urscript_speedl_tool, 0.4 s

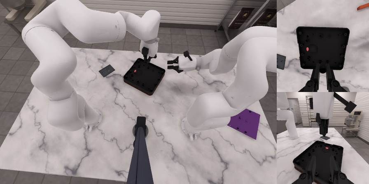R 222 615 509, -98 19 10, 10 0 100, 35. L 59 578 530, -1 100 0, 87 1 -49, 15. Camera 787, 0 90 44, 100 0 0

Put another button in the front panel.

speedl(in_tool([-0.061, 0.013, -0.206, 0.02, -0.53, 0.00]), a=5) # right
rq_move(164) # right
speedl(in_tool([0.102, 0.052, 0.141, -0.01, 0.00, 0.00]), a=5) # left
rq_move(255) # left
